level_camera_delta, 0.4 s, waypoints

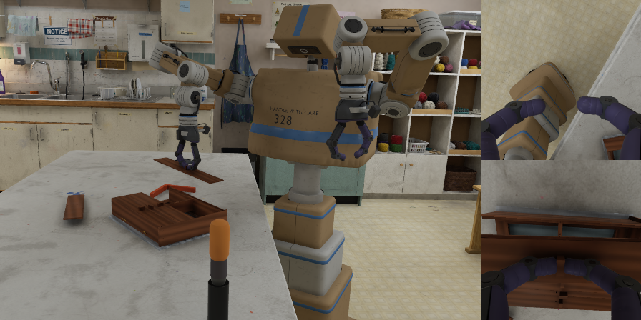R -159 345 1326, 0 100 0, 68 1 -74, 2, tips 0 -10 130, 0 9 130. L 274 225 1010, 5 100 -1, -87 4 -48, 32, tips 0 25 131, 0 -24 131. Base. Camera 506, 1 23 97, 100 -3 0

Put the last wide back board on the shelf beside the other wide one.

R500500500500500500498t500516489i500475481 L500500500500500500501t500500500i500500500 B530519499
